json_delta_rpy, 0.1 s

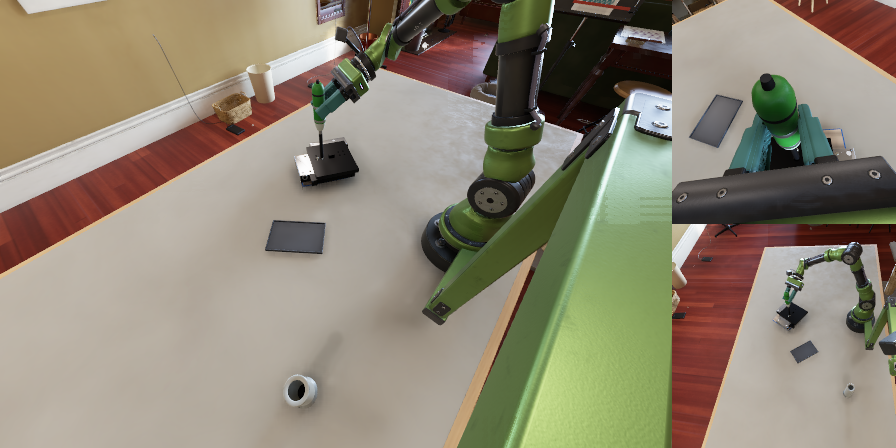R 448 14 221, 40 73 -55, 88 -48 2, 31. Camera 28 444 537, 38 -45 -81, -76 -65 0

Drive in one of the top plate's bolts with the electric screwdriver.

{"arm": {"position": {"x": 0.0, "y": 0.0, "z": 3.2}, "grip": 0.00}}
